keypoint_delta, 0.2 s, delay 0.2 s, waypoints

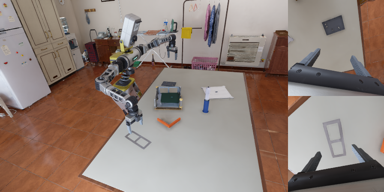R -128 758 851, 0 100 0, 66 0 75, 97. L 247 600 1734, -1 100 0, -60 0 80, 97. Base. Camera 873, -5 52 85, 100 9 0

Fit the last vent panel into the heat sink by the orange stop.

R500520500501500500499500500 L500500499499500500500501501 B500500500
